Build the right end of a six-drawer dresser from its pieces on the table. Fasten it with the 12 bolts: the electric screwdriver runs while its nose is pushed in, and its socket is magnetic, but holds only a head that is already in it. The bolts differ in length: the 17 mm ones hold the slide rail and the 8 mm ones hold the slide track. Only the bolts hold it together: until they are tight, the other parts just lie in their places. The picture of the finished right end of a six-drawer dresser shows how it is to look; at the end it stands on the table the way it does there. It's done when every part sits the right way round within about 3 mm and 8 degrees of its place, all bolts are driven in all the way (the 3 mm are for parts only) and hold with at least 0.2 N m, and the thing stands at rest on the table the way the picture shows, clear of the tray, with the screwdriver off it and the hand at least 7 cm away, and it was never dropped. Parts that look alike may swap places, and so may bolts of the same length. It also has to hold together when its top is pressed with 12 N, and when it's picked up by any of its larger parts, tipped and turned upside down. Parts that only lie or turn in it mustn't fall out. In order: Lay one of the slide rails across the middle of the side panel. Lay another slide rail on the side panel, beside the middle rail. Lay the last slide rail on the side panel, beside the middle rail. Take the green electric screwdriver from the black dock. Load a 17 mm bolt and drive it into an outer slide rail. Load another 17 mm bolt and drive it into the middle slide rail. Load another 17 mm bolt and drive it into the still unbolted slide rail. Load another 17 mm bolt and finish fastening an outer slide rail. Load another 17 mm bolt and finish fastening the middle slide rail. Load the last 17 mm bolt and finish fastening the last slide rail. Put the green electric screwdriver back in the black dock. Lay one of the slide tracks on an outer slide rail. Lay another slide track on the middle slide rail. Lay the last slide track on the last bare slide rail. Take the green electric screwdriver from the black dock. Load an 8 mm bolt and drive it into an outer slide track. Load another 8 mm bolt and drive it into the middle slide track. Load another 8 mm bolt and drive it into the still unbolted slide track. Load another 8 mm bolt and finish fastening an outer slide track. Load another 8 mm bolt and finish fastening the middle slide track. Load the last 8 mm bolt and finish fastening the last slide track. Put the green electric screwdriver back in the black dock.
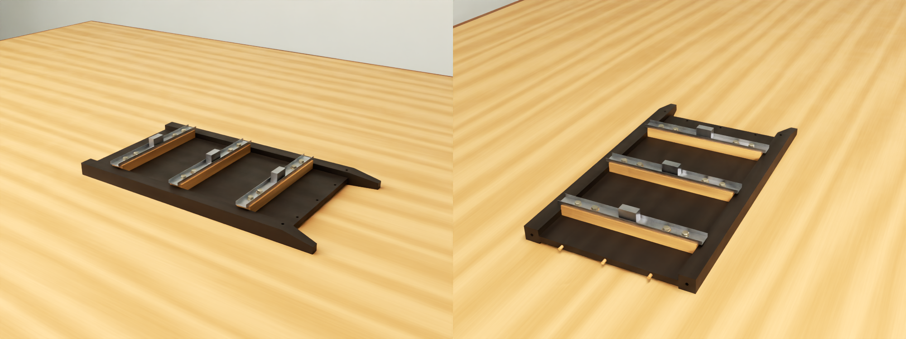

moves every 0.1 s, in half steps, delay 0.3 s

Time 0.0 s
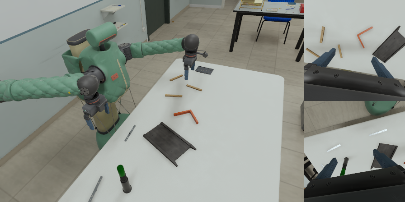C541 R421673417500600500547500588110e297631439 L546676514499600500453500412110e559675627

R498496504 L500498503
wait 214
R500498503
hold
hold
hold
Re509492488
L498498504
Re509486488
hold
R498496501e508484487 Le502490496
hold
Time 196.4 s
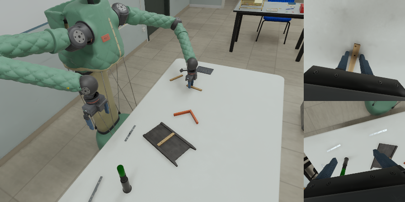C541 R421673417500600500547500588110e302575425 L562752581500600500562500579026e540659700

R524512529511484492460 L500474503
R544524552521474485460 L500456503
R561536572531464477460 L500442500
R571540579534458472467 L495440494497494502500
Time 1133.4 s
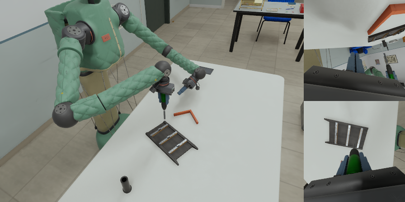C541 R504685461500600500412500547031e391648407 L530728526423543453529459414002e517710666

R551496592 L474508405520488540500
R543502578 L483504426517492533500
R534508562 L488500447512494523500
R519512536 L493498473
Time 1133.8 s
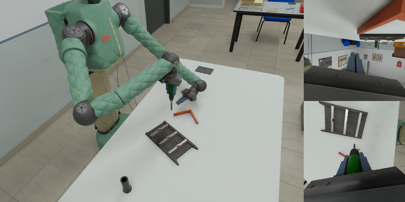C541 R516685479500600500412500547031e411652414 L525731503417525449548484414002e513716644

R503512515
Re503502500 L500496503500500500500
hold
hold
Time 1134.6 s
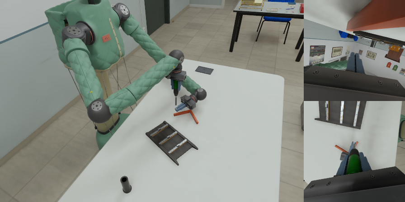C541 R523688492500600500412500547031e422655419 L522732491416515448553501415002e511718632

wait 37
R500498503
R498506501
R498514501
R499518498
R500518500
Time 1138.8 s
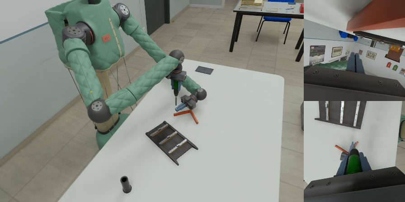C541 R523688492500600500412500547031e422655419 L523732491416515448553501415002e511718632

R498514501
R500510503
R500506503
R500504503
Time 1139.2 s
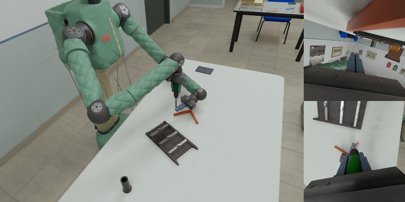C541 R523693491500600500412500547031e421657420 L523732491416515448553501415002e511718632

R500504503 L500496503
R500504503
R498504504
R498506504
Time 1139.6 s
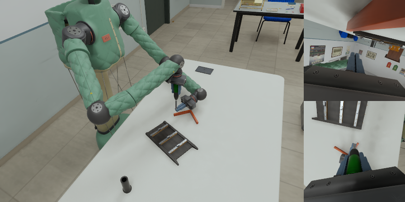C541 R523695491500600500412500547031e421658420 L523732491416515448553501415002e511718632

R500508503
R500508503
hold
hold
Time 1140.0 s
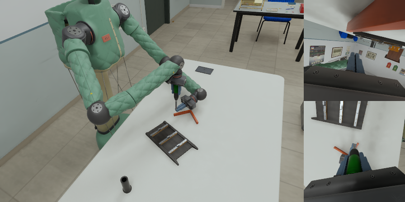C541 R523696491500600500412500547031e421659420 L523732491416516448553501415002e511718633

R498498504
R498492504
hold
L498494504498500501500
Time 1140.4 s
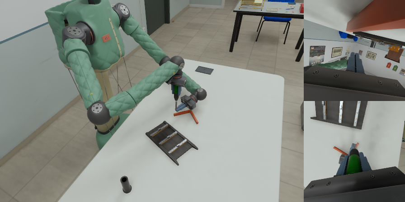C541 R523697491500600500412500547031e421659420 L523732491416516448553501415001e511717632

hold
L500496503
R500498503e503544520
hold
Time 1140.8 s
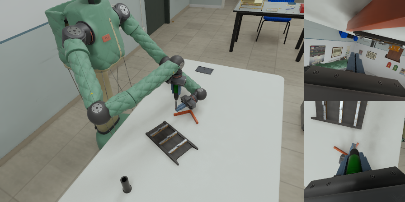C541 R523696491500600500412500547031e421659420 L523731491416515448553500415002e511718633

hold
hold
hold
hold
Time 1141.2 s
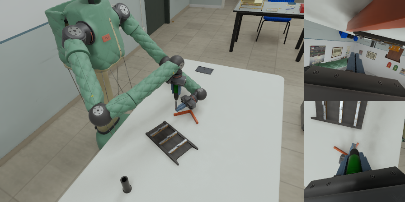C541 R523696491500600500412500547031e421664422 L523732491416515448553500415002e511717633

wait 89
L498496501500500500514
L498496501500500500512
hold
hold
L501498504
L507494510
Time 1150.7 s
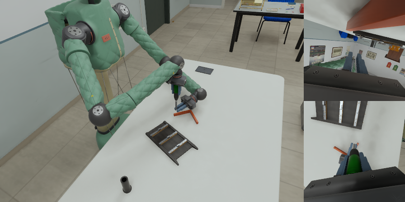C541 R523697491500600500412500547031e421664422 L523731491416515448553500415014e511717632

R498494501 L516490515
R487498490 L532488526499500498500e521482502
R473504473 L543488538501500494500
R455514456 L554492562502500486500
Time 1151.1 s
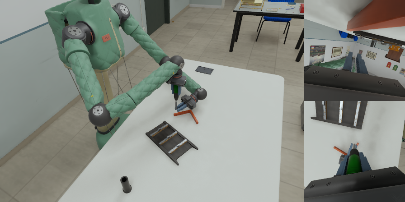C541 R523697491500600500412500547031e420664422 L524731492416515448553501415014e511717633

R440520445 L559496586505502476500
R434524442 L560502598505504474500
R436524440 L561502599507504472500
R450526452500500500500 L558504599507504472500
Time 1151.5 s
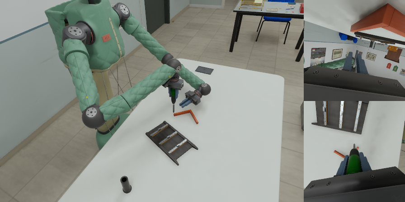C541 R517699484500600500412500547031e413664419 L533730501417521448553498415014e516714639

R467528465 L559502600507504472500
R483530483 L558504599507504472500
R494526495 L557506594507506472500e527460557
R498516501 L555506591507506472500
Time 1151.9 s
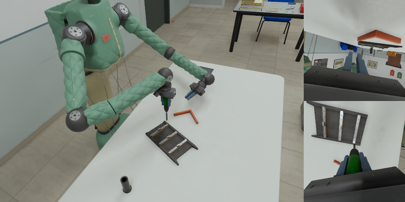C541 R505705473501600501412500547031e396663413 L545731521422540451550492414014e522707655

R498510501 L556506593507506472500
L558506599507506472500
L560502598508506474500
L565502601510508473500
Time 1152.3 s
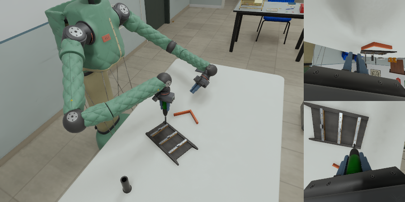C541 R504711471500600500412500547031e392664413 L558733541430557457544487411014e527699670

L561504596508508474500
L559506596508508474500e510458544
L558506599510508473500
L561500596510508473500
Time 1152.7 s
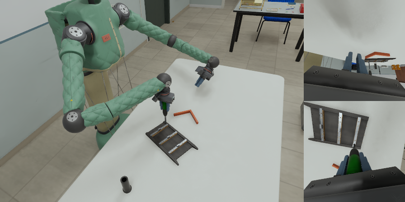C541 R504711471500600500412500547031e391664413 L570734560441572463537484409014e529691683

L562498594511508474500
L562496594511508474500
L558498592511508474500
L560500595511508474500
